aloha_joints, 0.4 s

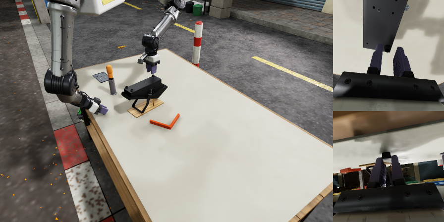R joints -6 24 -107 70 -75 -52 -69, -32 -70 28, 51 50 -71, -70 71 0, 15. L joints 54 33 -122 121 33 -69 -11, 215 130 218, -1 -1 -100, -86 51 0, 24. Torso joints 636. Base. Camera 541 -976 788, -16 78 -61, 98 21 0
[0.945, 0.577, -2.137, 2.118, 0.584, -1.210, -0.200, 0.26, -0.106, 0.414, -1.870, 1.223, -1.317, -0.906, -1.198, 0.16, 0.636, 0.000, 0.000, 0.000]

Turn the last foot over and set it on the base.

[1.019, 0.596, -2.017, 2.032, 0.974, -1.051, -0.307, 0.39, -0.103, 0.487, -1.854, 1.391, -1.279, -0.911, -1.266, 0.00, 0.636, 0.000, 0.000, 0.000]
